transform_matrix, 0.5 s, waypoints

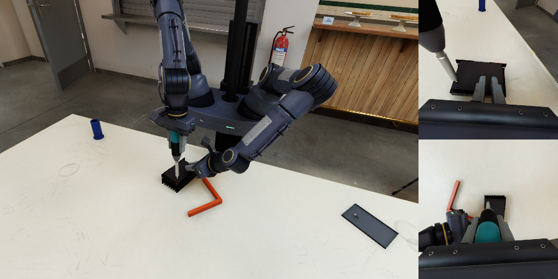R 485 -53 955, 2 0 -100, -19 -98 0, 33. L 427 -26 829, -23 -78 -58, -96 29 0, 11. Base. Camera 1037 223 1420, -78 -24 -57, -33 94 6
right matrix: 0.982 -0.188 0.024 0.485 -0.188 -0.982 0.000 -0.053 0.024 -0.004 -1.000 0.955; gripper: 0.033
left matrix: -0.172 -0.957 -0.235 0.427 -0.553 0.291 -0.781 -0.026 0.815 -0.005 -0.579 0.829; gripper: 0.011
base: 0.000 0.000 0.000

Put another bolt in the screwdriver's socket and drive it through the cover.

right matrix: 0.982 -0.188 0.024 0.486 -0.188 -0.982 0.000 -0.052 0.024 -0.004 -1.000 0.953; gripper: 0.000
